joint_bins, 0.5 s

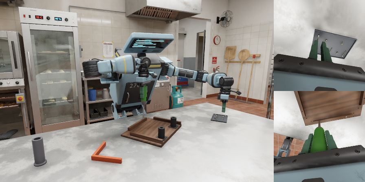R joints 128 39 -85 123 100 -95 52, 404 -139 189, 0 -1 -100, 54 -84 1, 34. L joints 98 57 -68 81 78 -91 -126, 564 426 48, 0 0 -100, 53 -85 0, 11. Torso joints 354. Base. Camera 1323 -665 421, -87 45 -19, 46 89 -1

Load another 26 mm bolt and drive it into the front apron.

128 128 128 128 128 128 128 55 128 128 128 128 128 128 128 26 128 128 128 128
